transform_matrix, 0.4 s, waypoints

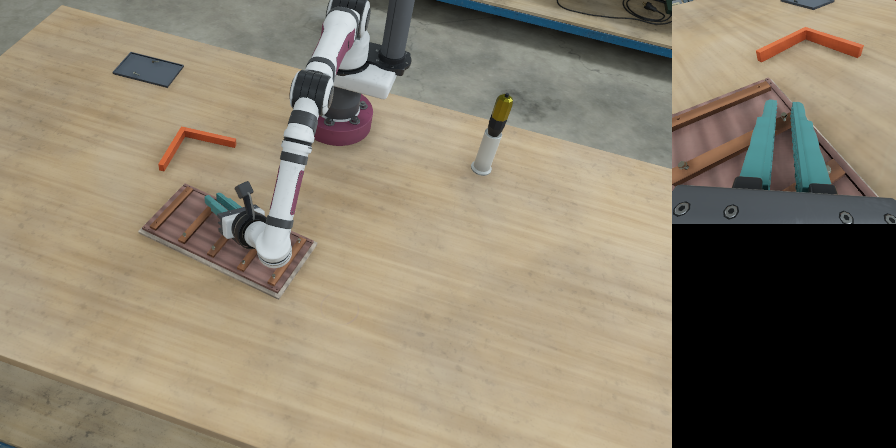R 379 -140 801, -57 -74 -36, -75 64 -15, 14. Camera 1196 291 1781, -65 -14 -75, -31 95 9
matrix: -0.339 -0.750 -0.567 0.379 -0.182 0.644 -0.743 -0.140 0.923 -0.149 -0.355 0.801; gripper: 0.014

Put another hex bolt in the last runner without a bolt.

matrix: -0.494 -0.398 -0.773 0.353 -0.048 0.900 -0.433 -0.169 0.868 -0.177 -0.463 0.822; gripper: 0.011
